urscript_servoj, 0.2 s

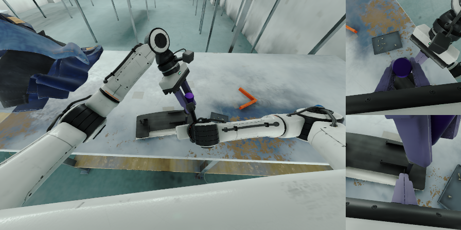R joints 57 37 -91 128 22 -88 87, 424 -99 33, 57 5 -82, 9 -100 0, 0. L joints 63 -3 -48 70 75 -101 -60, 443 -115 165, -27 -45 -85, -85 52 0, 37. Torso joints 332. Base. Head -6 54. Camera 143 -8 532, 59 -6 -81, -10 -99 0
servoj([0.9968, 0.6500, -1.5849, 2.2427, 0.3784, -1.5339, 1.5196]) # right
rq_move(255) # right
servoj([1.1030, -0.0519, -0.8330, 1.2274, 1.3118, -1.7702, -1.0428]) # left
rq_move(182) # left
set_torso([0.332])
set_base([0.000, 0.000, 0.0000])
set_head([-0.1049, 0.9417])

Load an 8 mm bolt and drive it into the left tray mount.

servoj([0.9965, 0.6538, -1.5857, 2.2474, 0.3735, -1.5314, 1.5169]) # right
servoj([1.1003, -0.0545, -0.8487, 1.2271, 1.2980, -1.7708, -1.0440]) # left
rq_move(201) # left
set_base([0.000, 0.000, 0.0002])
